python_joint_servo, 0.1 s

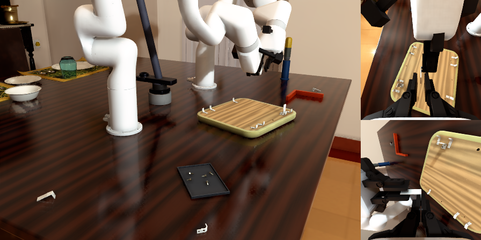R joints 102 -22 -71 142 41 28 -6, 419 -26 192, 0 71 -71, 0 -71 -71, 1. L joints 112 -46 -83 141 -12 24 -57, 437 27 205, 0 -71 -70, -100 -1 0, 14. Camera 766 -1201 454, -45 82 -35, 88 48 0
right.servo_j([1.784, -0.386, -1.242, 2.482, 0.720, 0.491, -0.101])
right.gripper.move(0.001)
left.servo_j([1.963, -0.801, -1.448, 2.457, -0.204, 0.423, -0.995])
left.gripper.move(0.014)

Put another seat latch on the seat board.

right.gripper.move(0.000)
left.gripper.move(0.000)
